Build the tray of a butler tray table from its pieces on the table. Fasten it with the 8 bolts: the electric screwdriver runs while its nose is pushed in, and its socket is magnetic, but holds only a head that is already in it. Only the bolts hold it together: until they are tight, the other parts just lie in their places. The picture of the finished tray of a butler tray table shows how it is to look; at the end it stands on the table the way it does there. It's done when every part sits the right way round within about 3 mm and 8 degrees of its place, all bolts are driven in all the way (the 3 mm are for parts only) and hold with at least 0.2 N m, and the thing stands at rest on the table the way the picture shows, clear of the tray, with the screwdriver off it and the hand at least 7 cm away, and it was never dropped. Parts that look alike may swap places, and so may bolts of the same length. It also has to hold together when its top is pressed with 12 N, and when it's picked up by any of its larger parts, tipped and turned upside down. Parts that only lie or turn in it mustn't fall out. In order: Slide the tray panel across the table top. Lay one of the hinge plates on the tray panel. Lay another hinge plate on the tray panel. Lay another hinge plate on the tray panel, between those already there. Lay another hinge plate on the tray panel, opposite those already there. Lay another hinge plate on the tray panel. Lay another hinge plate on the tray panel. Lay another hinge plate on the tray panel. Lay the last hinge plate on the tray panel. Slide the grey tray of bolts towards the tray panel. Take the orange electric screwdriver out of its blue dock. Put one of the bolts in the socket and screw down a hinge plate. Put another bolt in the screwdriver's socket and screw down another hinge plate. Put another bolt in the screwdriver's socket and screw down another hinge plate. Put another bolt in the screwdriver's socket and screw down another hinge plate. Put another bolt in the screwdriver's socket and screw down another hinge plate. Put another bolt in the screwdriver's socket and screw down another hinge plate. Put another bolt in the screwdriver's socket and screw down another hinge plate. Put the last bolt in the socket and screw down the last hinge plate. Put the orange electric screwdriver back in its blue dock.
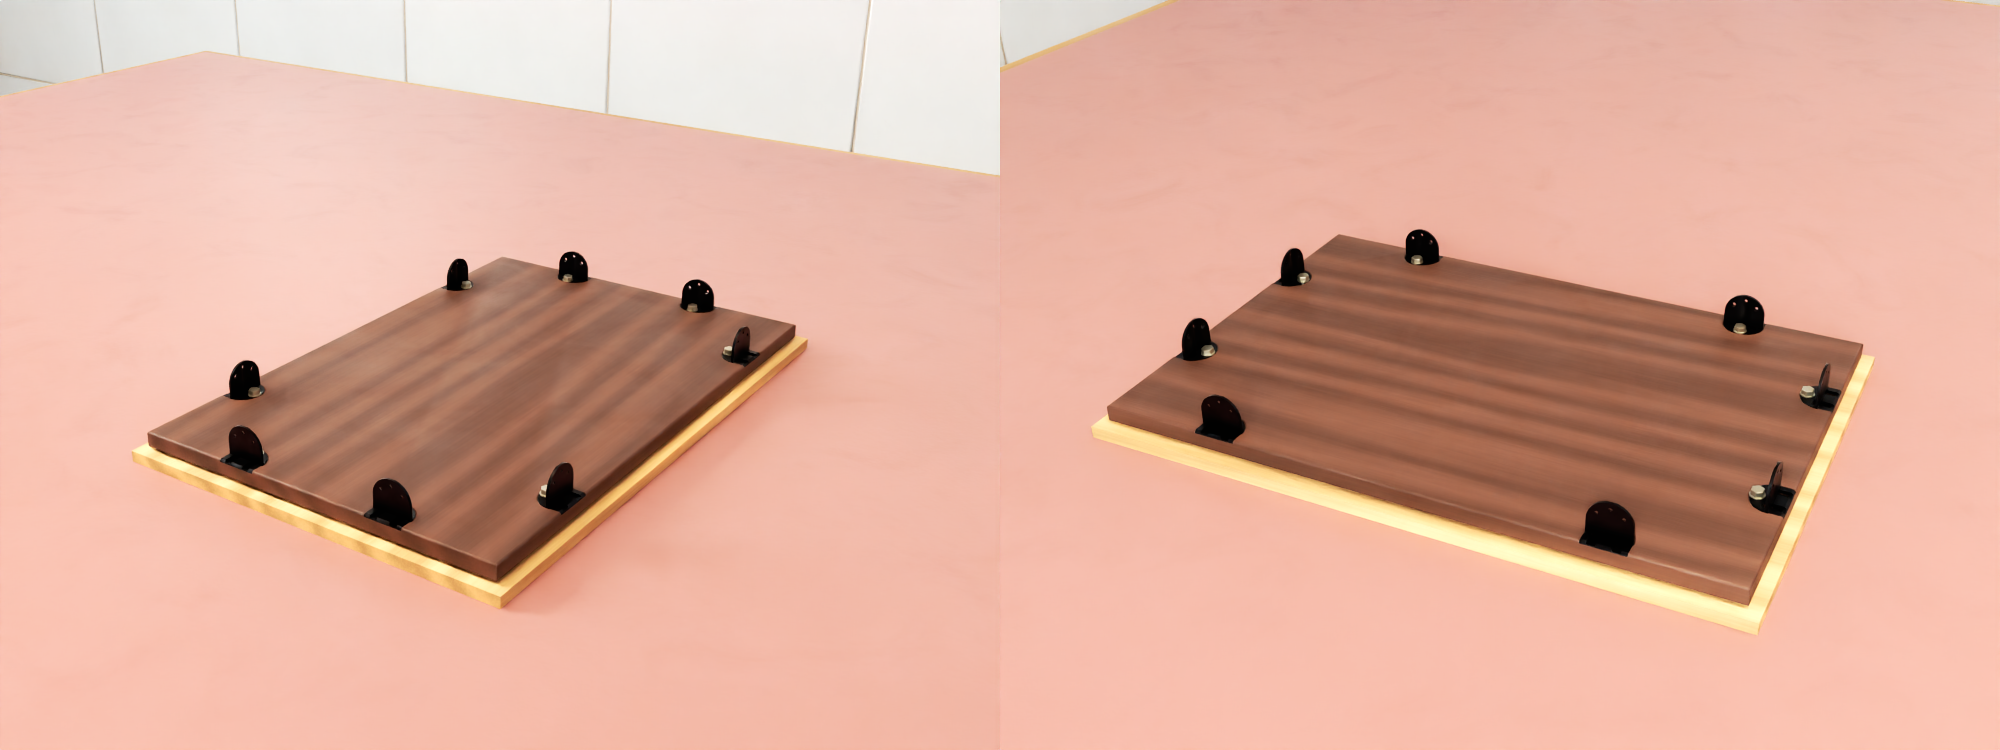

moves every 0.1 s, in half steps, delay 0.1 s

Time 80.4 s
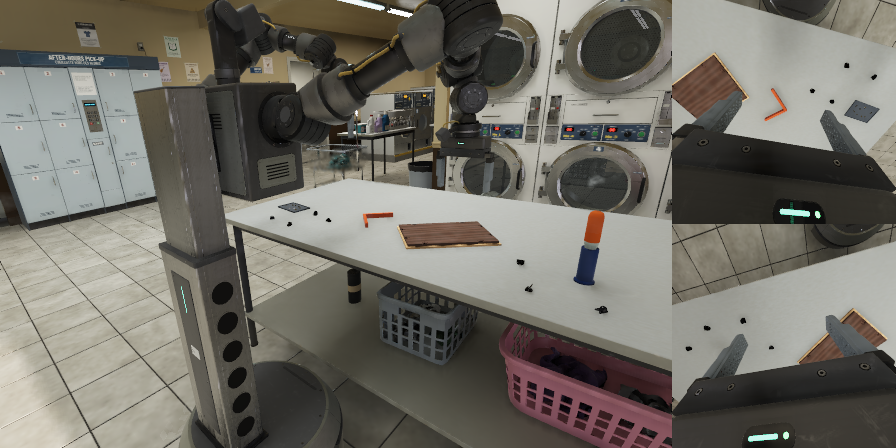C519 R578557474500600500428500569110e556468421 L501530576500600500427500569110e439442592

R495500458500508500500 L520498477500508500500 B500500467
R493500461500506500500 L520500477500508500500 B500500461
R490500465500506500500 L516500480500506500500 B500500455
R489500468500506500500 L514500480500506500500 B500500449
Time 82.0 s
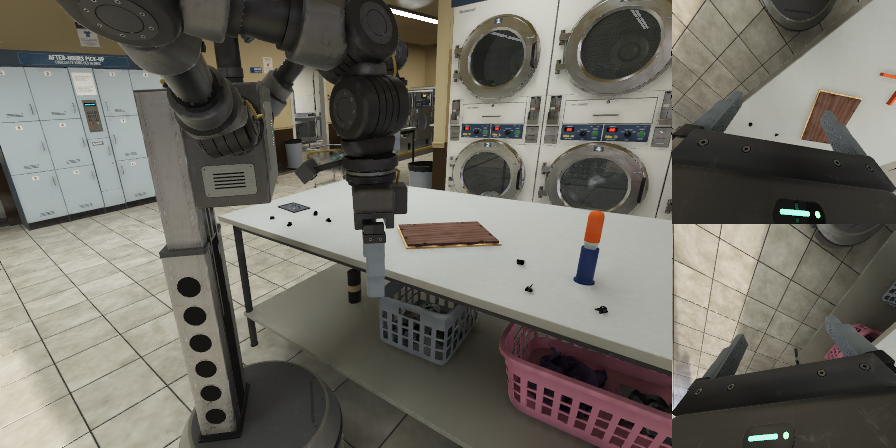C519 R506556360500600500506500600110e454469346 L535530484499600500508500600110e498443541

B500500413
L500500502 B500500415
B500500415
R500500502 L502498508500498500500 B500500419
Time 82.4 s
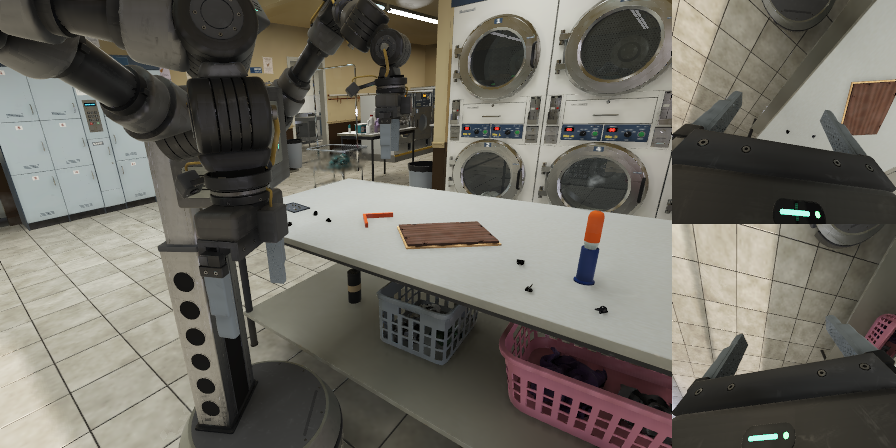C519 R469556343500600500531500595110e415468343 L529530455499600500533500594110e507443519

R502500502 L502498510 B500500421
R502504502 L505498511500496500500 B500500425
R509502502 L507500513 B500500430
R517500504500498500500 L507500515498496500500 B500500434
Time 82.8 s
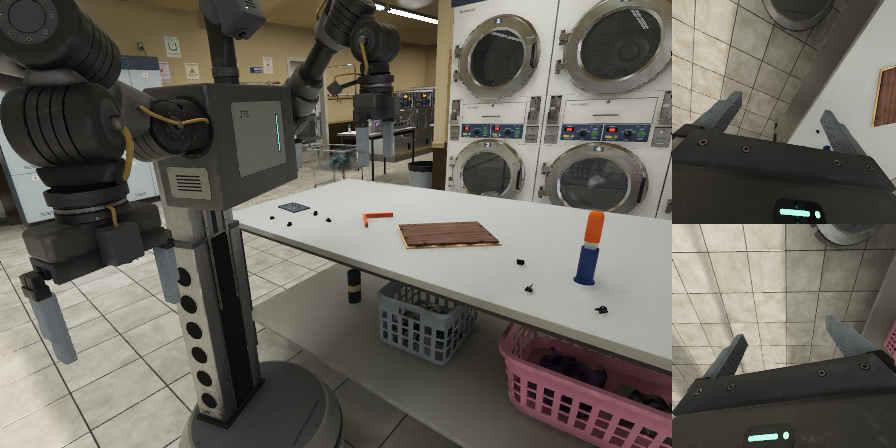C519 R434557336500600500552500586110e381468348 L518530433500600501552500586110e511443500

R523498503500496500500 L510500516498496500500 B500500438
R525500503500496500500 L512500516500496500500e517502511 B500500444
R529500500500496500500 L512500516500496500500 B500500451
R533500499500494500500e527504484 L514500517500494500500 B500500457
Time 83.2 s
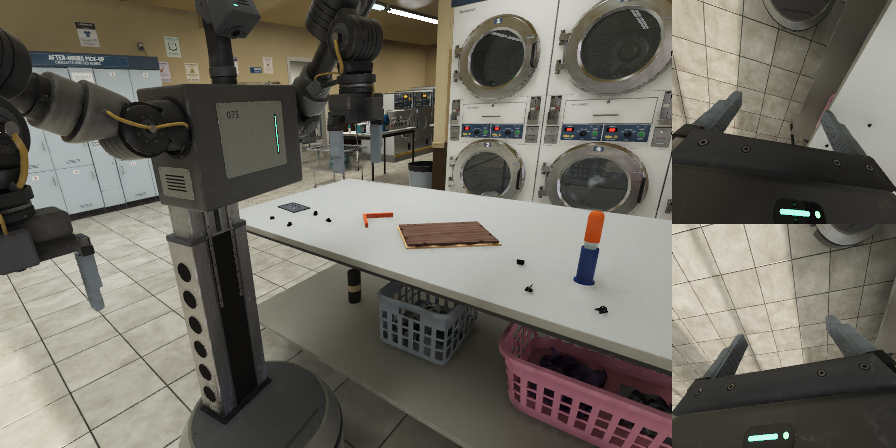C519 R411557336500600500564500577110e358468356 L508530420500600500564500577110e513443486

R534498499500494500500 L516500519500494500500 B500500463
R534498499500494500500e527506482 L518500518500494500500 B500500469
R534498499500494500500 L517500521500494500500 B500500477
R536500498500492500500e531500481 L519500520500494500500 B500500484
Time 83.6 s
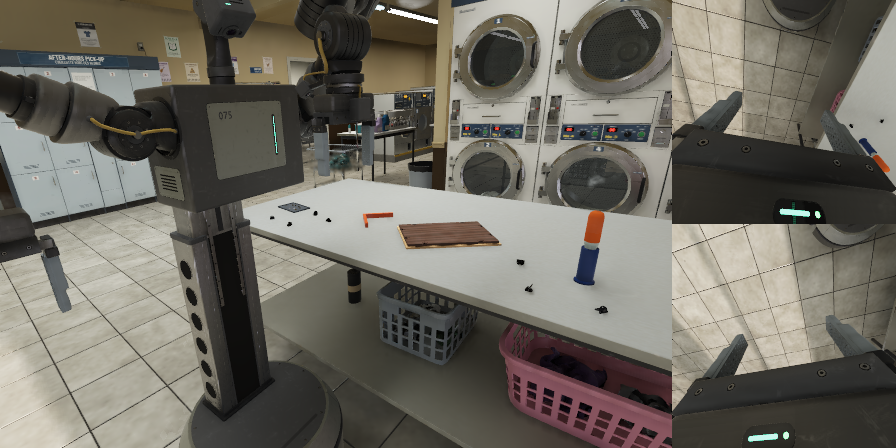C519 R401557337500600500569500573110e348468360 L503530414500600500569500573110e515443478

R538500496500492500500 L519500520500492500500 B500500491
R540500495500494500500 L521500522500492500500
R536498496500494500500e532492487 L519500520500494500500
R527498500 L514500515500496500500
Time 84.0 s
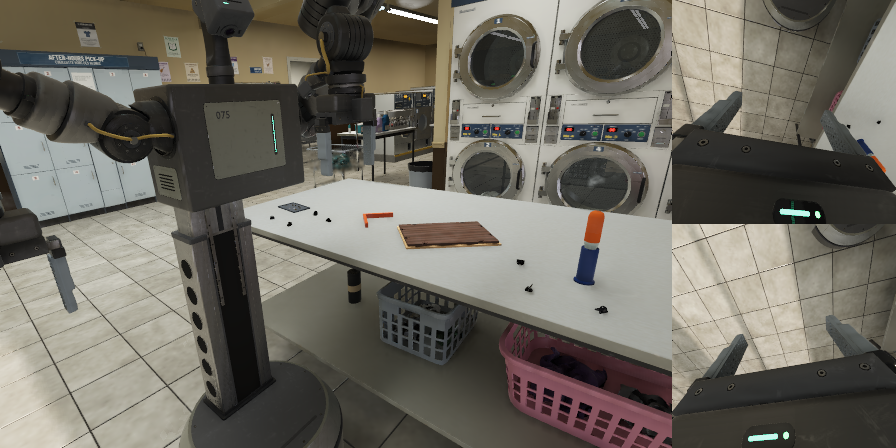C519 R405557336500600500567500574110e351467359 L505530417500600500567500575110e518442478

R515498501 L506500509
R506500499500498500500e503504495 L501500504
hold
hold
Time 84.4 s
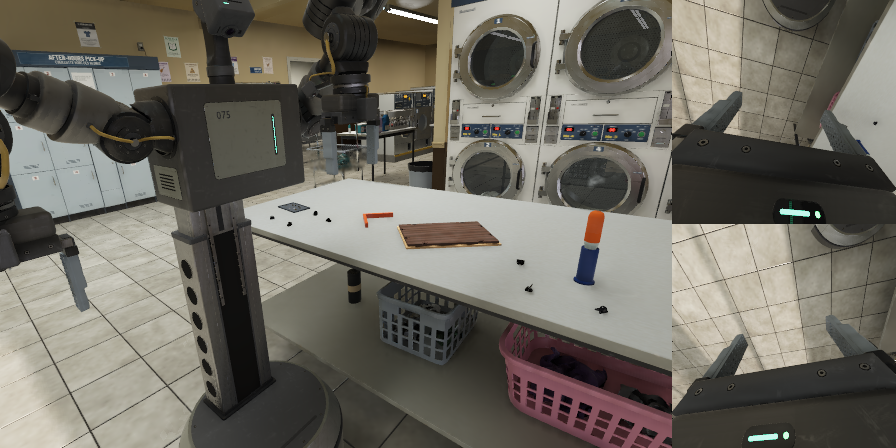C519 R408557336500600500565500576110e354467357 L507530418500600500566500575110e520442480

hold
hold
hold
hold
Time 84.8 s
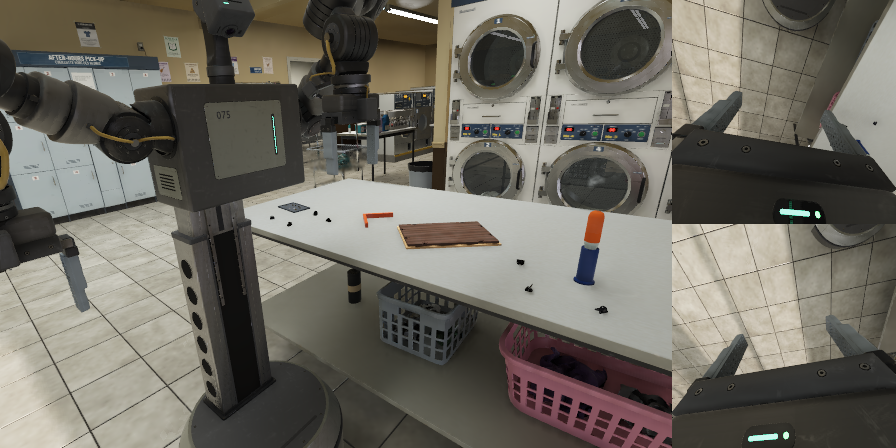C519 R408557336500600500565500576110e354467357 L507530418500600500566500575110e520442480

hold
B503500499
R498500500 L500500500 B512500498
R498500500 L500500498 B525500496
R497502497500502500500 L502504491500502500500 B538500494
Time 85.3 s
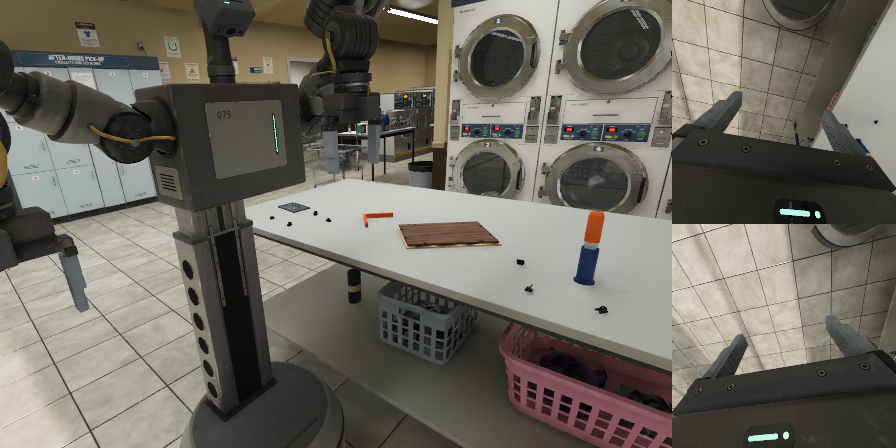C519 R409556335500600500565500576110e355467356 L508529417500600500566500575110e522442479

R497504495 L503504487 B550500492
R495504495 L501504487 B559499490
R493502497500502502500 L500502492500502502500 B563499489
L497500497 B564499490
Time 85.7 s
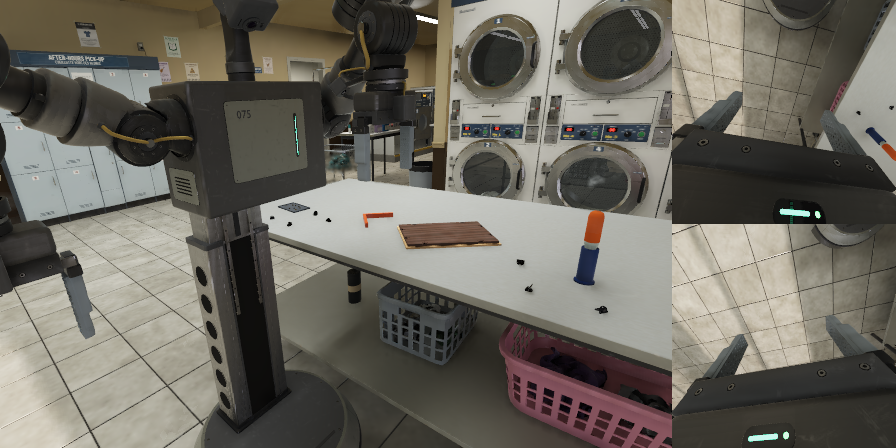C519 R420557321500600500568500573110e364468345 L522530398500600500569500573110e535442463

B561500492
R503498503 B556500491
L501500504 B545500492
B533500493
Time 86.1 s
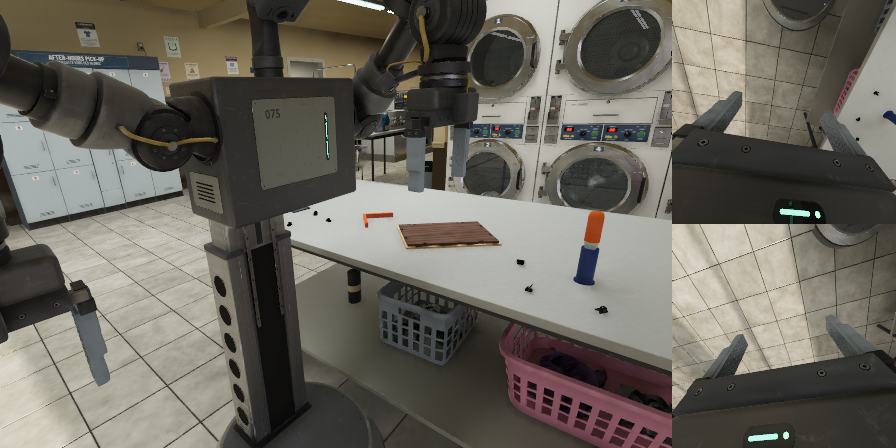C519 R434557304499600500570500571110e379468330 L538530379499600500571500571110e553442443

R499498504500498498500 L496496509500498498500 B519500497
R503496503 L499494513
R507496505500498500500 L501496514
R507496505 L502498510500498500500
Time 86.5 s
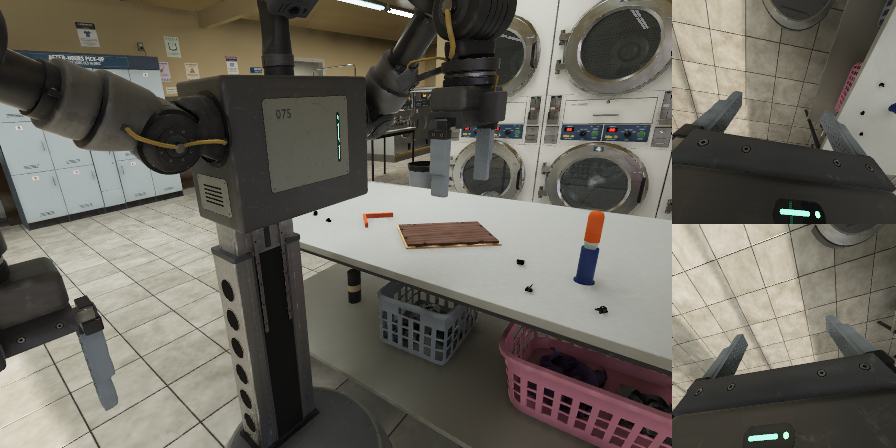C519 R438557299500600500570500571110e385468324 L543530374500600500571500571110e560442436

R508498500500498500500 L505500503
hold
hold
R498500500
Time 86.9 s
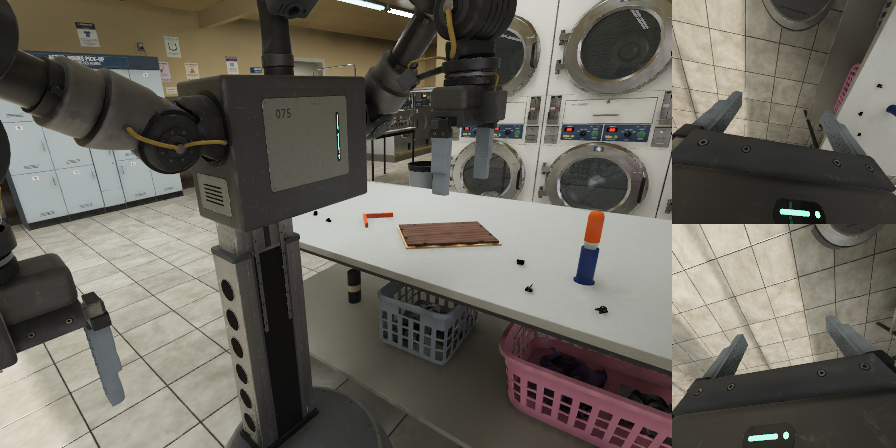C519 R440557299500600500570500572110e387467324 L543530375500600500570500571110e560442436

hold
hold
hold
hold
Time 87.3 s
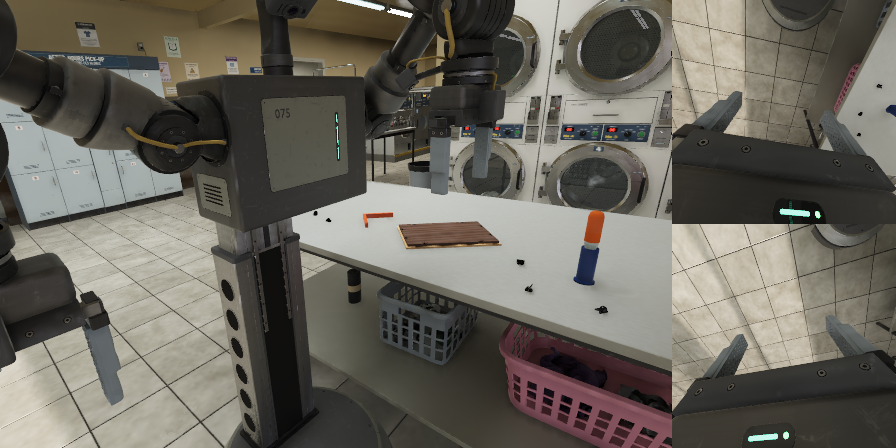C519 R439557300500600500570500572110e387467324 L543530375500600500570500571110e560442436

hold
B500500503
R508498500500498500500 L503500505500498500500 B500500509
R522498497500496500500 L511500512500496500500 B500500517
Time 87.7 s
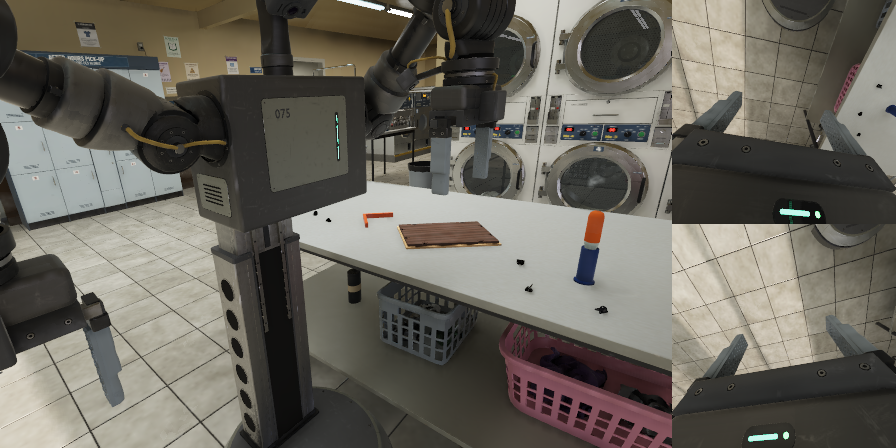C519 R440557299500600500569500572110e387467323 L543530376500600500570500572110e560442436

R536500496500494500500 L520500518500494500500 B500500526
R543500499500494500500 L526500523500494500500 B500500534
R545498500500492500500 L524500525500492500500 B500500542
R543498501500492500500 L518500527500492500500 B500500548
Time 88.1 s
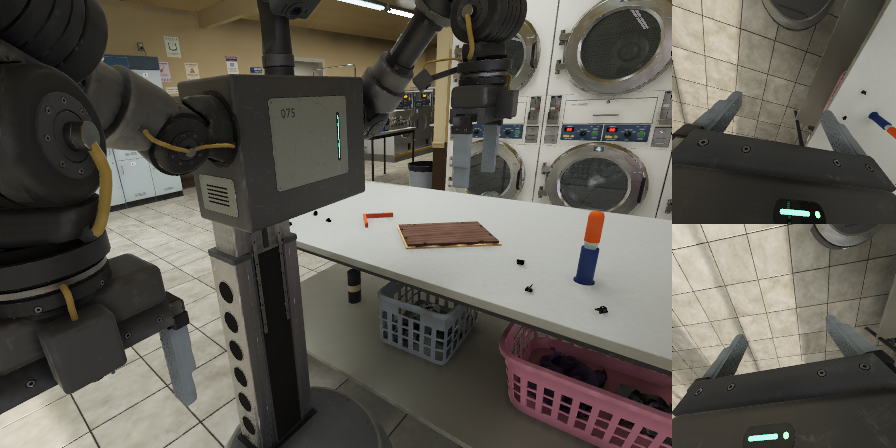C519 R460557298500600501560500580110e402465317 L553530386500600501561500580110e564441446

R541498501500492500500 L516500525500492500500 B500500555
R540498504500494500500 L516500525500494500500 B500500561
R536500506500494500500 L513500524500494500500 B500500568
R535500509500494498500 L511498524500494500500 B500500573
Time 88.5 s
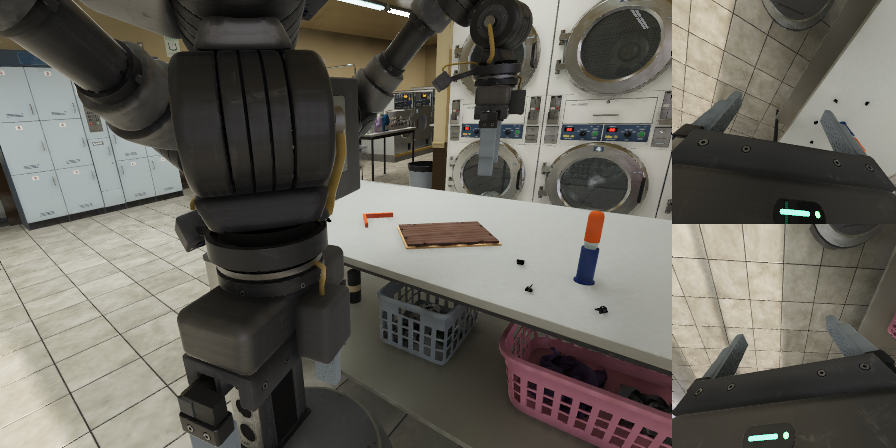C519 R494557301499600501541500591110e434462310 L566530407500600501542500591110e567441467

R531498510500494498500 L510498525500494500500 B500500577
R525498509498494500500 L507498521500494500500 B500500580
R518498508 L502500516 B500500582
R516500509500496500500 L501500514500496500500 B500500586
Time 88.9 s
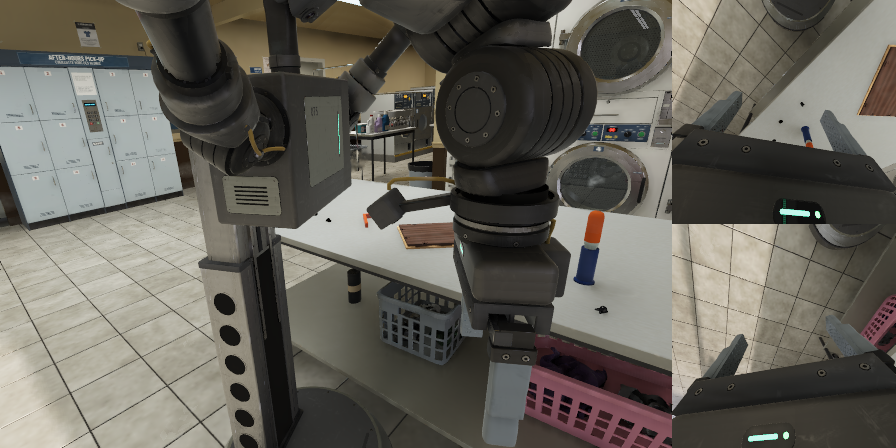C519 R534557315499600500515500599110e472460309 L575530436500600500516500599110e564441494

R512498508 L503500512 B500500585
R508498507 L500498508 B500500586
B500500585
B500500584
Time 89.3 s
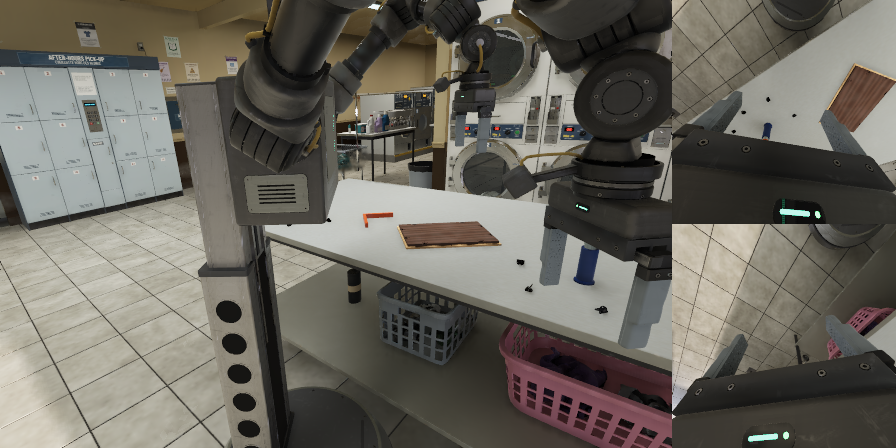C519 R569557339499600500489500599110e512460317 L577530467499600500490500599110e551441520

R495500497 L500500498 B500500582
R492500493 L501500494 B500500580
R492500490500502500500 L502500491500502500500 B500500575
R489500486500504500500 L501500487500504500500 B500500572
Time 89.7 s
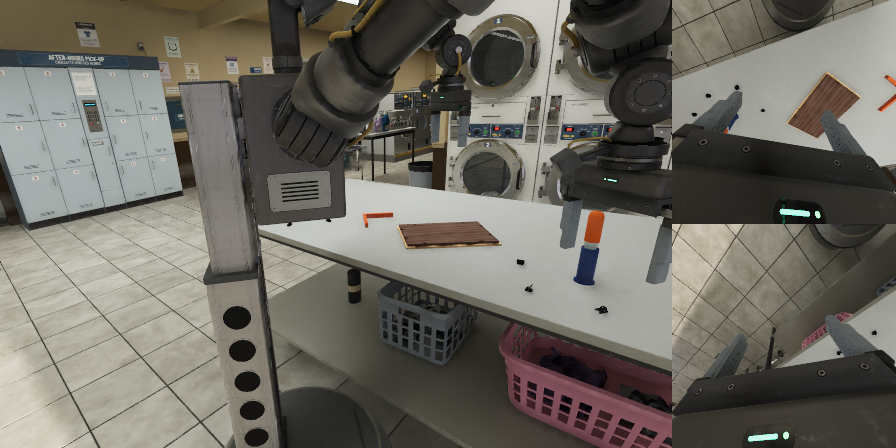C519 R593557366499600500466500594110e543460333 L571530493499600500467500594110e533441539

R488500482500504498500 L503500485500504500500 B500500565
R485500479500504498500 L506500482500504500500 B500500560
R486500474500506500500 L508498480500506500500 B500500554
R485500470500506500500 L509500477500506500500 B500500546
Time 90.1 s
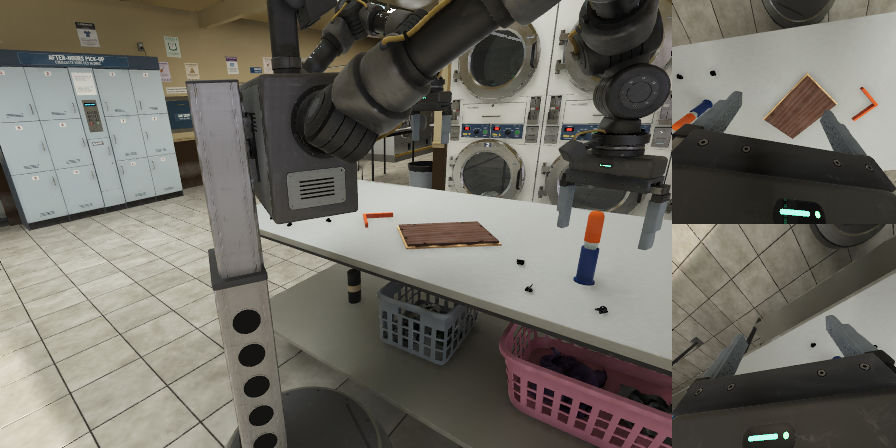C519 R606557388500600500452500588110e563461348 L564530510499600500452500588110e517441549

R485500469500506500500 L511500477500506500500 B500500539
R484500465500506500500 L513500475500506500500 B500500532
R484500463500508500500 L513498475500508500500 B500500525
R483500461500508500500 L515500474500508500500 B500500516
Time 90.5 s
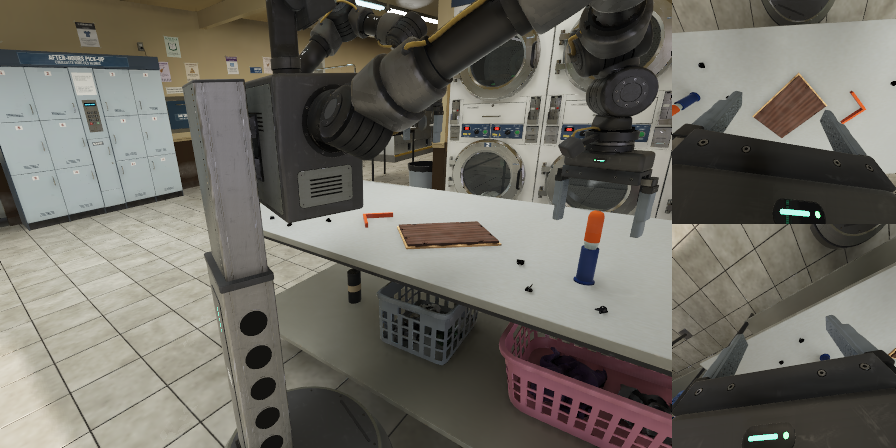C519 R610557398500600500446500584110e572462354 L560530516499600500447500585110e508441551

R483500459500508500500 L516500472500508500500
R485500458500508500500 L516500472500508498500
R486500464500506500500 L513500475
R489500476 L509500484500504500500
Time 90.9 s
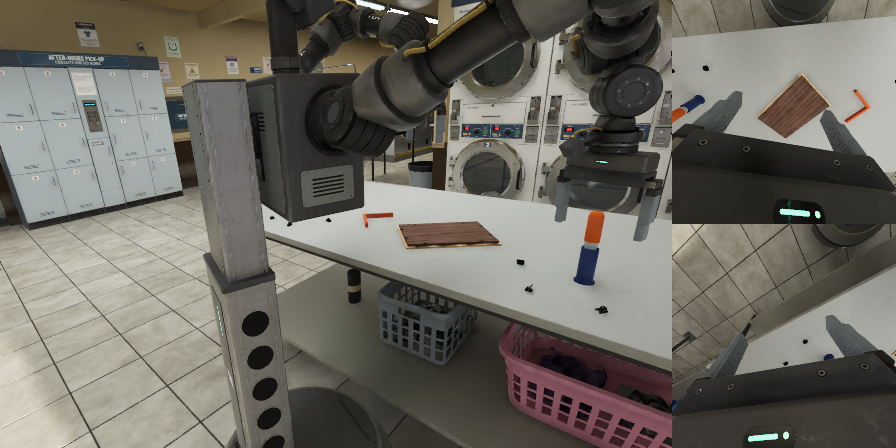C519 R608557393500600500449500586110e571465350 L562530513500600500450500587110e508442547

R494498489500502500500 L505500493
L500500500
hold
hold
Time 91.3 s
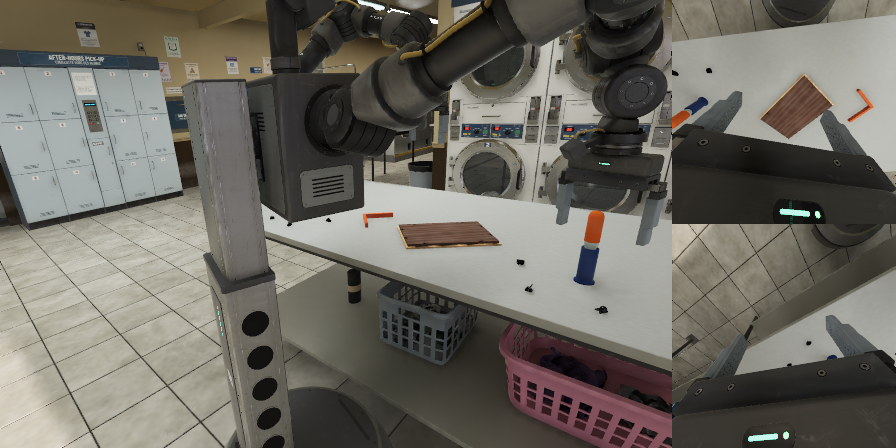C519 R607557390500600500451500587110e568467346 L563530511499600500451500587110e510442545

hold
hold
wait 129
R498500498502498500500
R495502497504494499500
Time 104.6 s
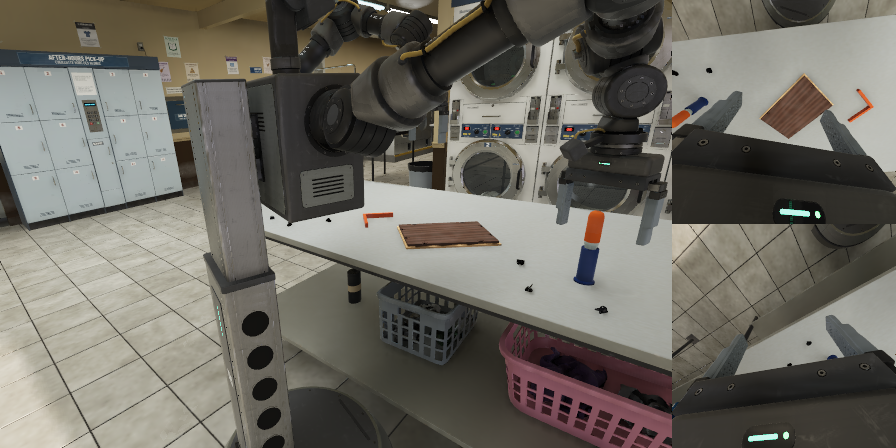C519 R607557390500600500450500587110e568467346 L563530511499600500451500587110e509442545

R494502493504492501500
R492504492506490501500
R492504493508488500500e485514479
R490506494510484500500
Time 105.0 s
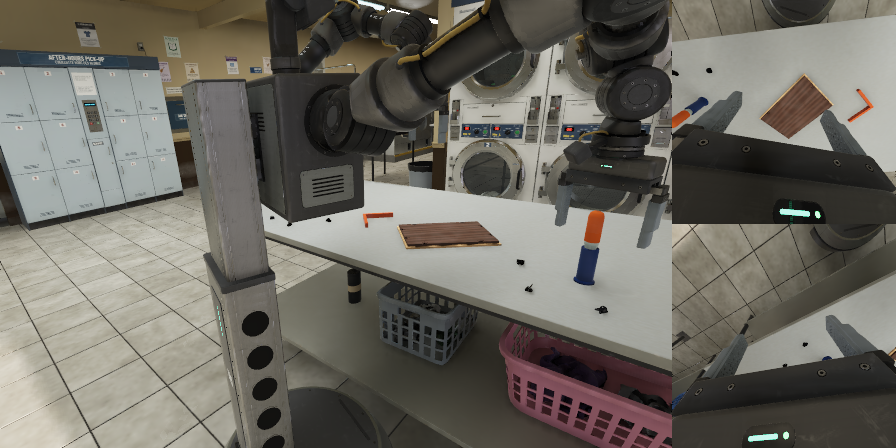C519 R605557389500600504445496584110e567469343 L563530511499600500451500587110e509442545

R489508496510480500500
R485512499512476499500e481528471
R484514502514474499500
R483514506518470498500
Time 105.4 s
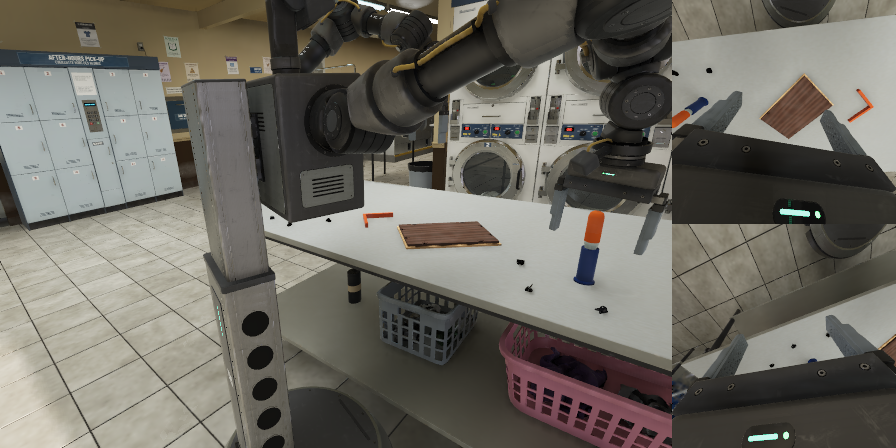C519 R603559388499599512434490574110e563474338 L563530511499600500451500587110e509442545

R482518512520466498500
R482520522521462495500
R482520531521458493500
R480520541525454492500e496560480
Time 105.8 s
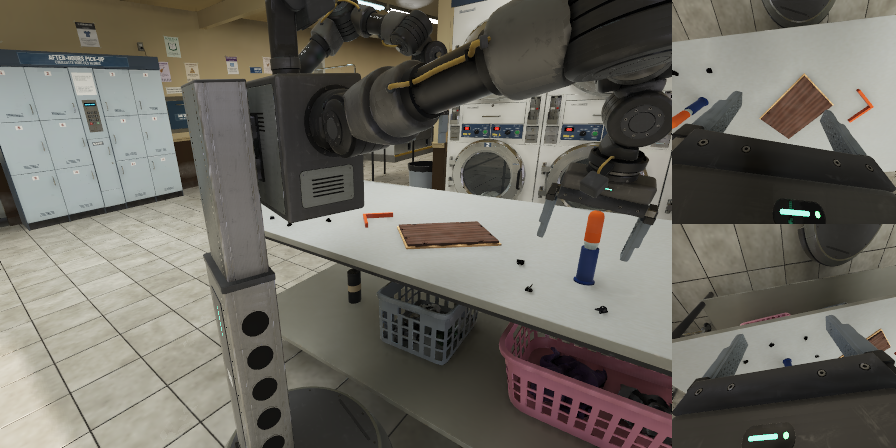C519 R600563391497597526417483554110e559484331 L563530511499600500451500587110e509442545

R480520549526450490500e501570485
R480520560528446488500e508576492
R482516565527442484500e515574501
R482510578531438481500
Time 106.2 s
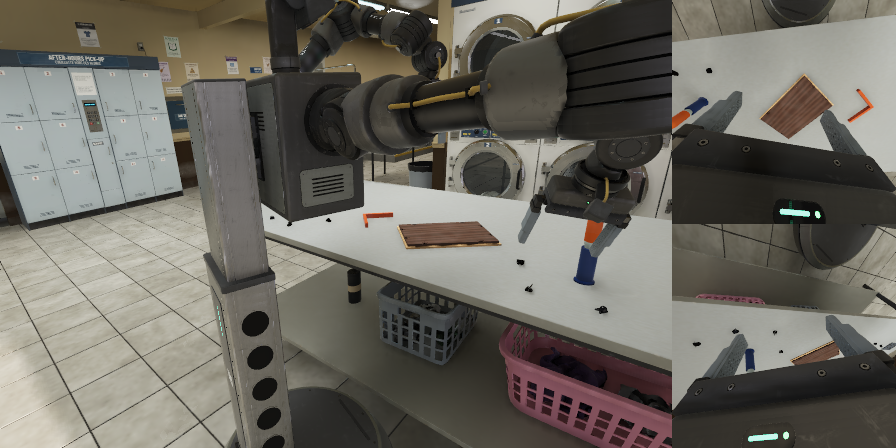C519 R596567402492591541403484518110e559497328 L563530511499600500451500587110e510442545

R480506586530434479500e530568516
R477498591531432475500
R470494595531426473500e545556535
R460496589527426476500e548546541
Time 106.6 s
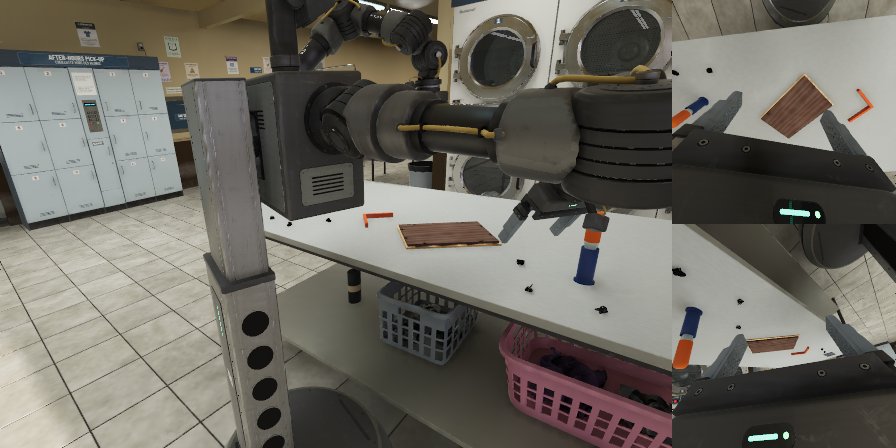C519 R592567419484583554405501469110e565511331 L563530511499600500451500587110e510441545

R457494583525428476500e554532548
R459498573520434479500e552522550
R471500564516440478500e553506554
R482502557511446477500e551498556
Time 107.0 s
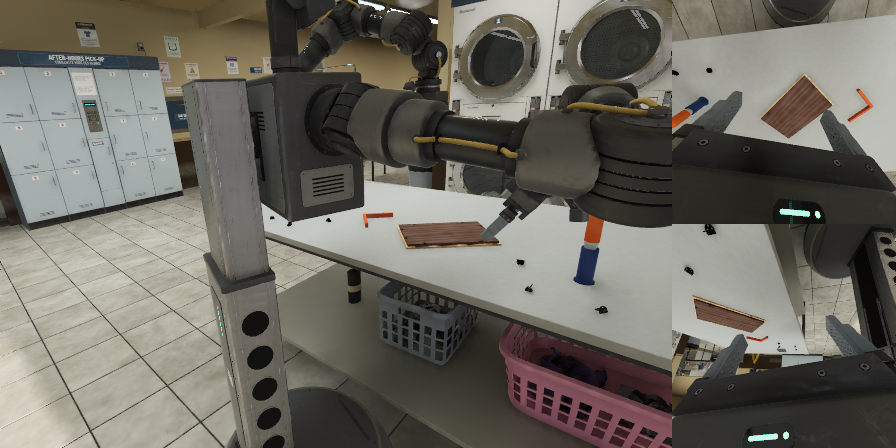C519 R583567435469578555432523430110e575519340 L563530511499600500451500587110e510442545

R489500552509450475500e549486557
R490502545505452476500e547476555
R494502538503454475500e545466556 Le498504498
R497498531502454473500e541460554
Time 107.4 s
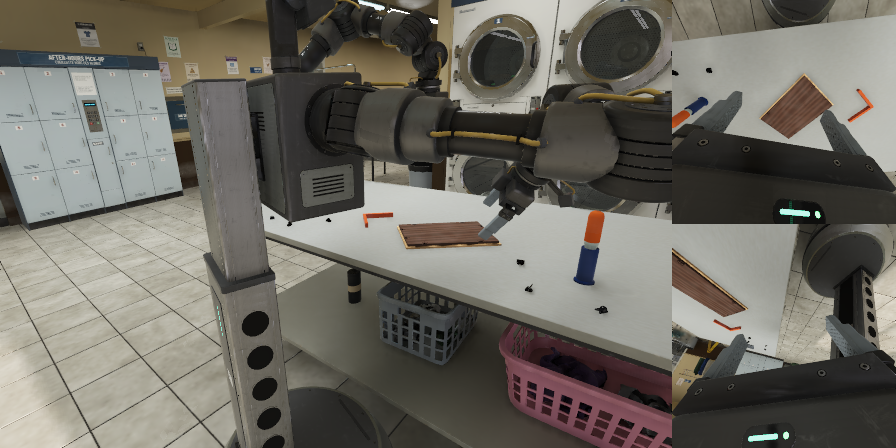C519 R581568445464580547466536413110e586516352 L563530511499600500451500587110e510442545

R501494524500454471500e534448554
R503498516496456472500e530444553
R510496510494458473500e525438550
R515492503492460473500e519434547
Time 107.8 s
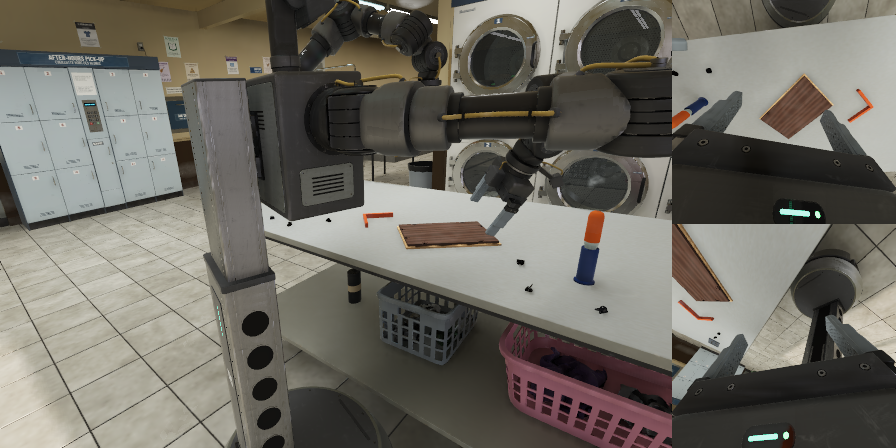C519 R582567449467588535502538408110e593507363 L563530511499600500451500587110e510442545

R520490498492462473500e513432542
R523488491490466475500e506432538
R526486488489468476500e501432534
R529484483489472478500e497434531
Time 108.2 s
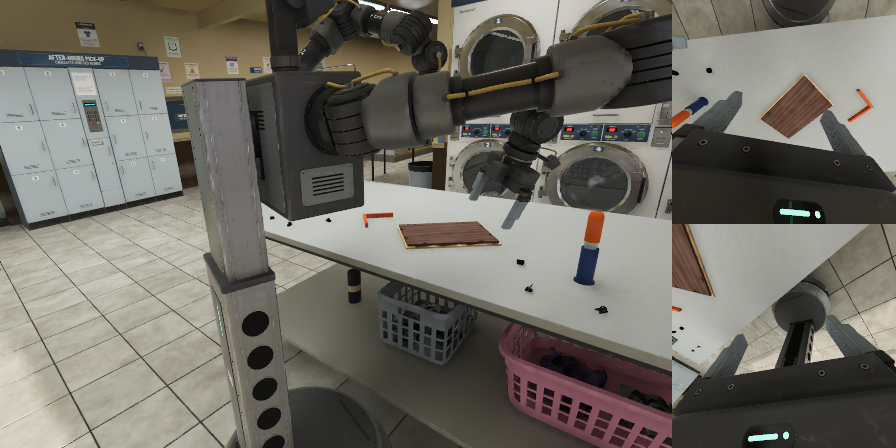C519 R586565449476595522532529410110e596493372 L563530511499600500451500587110e510442545

R531482481487474478500e493434526
R528482479487478480500e491438523
R528482477488480482500e488446521
R528478477490482484500e487448515
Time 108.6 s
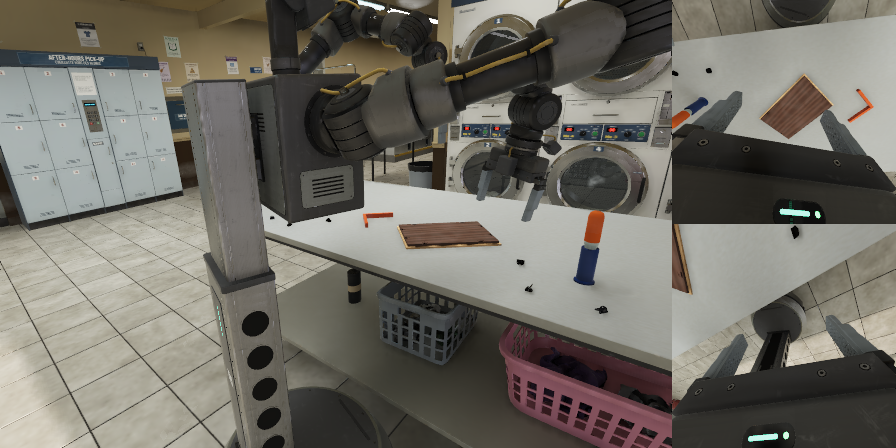C519 R592562445487599511551516416110e595481377 L563530511499600500451500587110e509442545

R524482478491486486500e487456513
R522482481491488488500
R519484484492490490500e488468513
R515486486492492492500
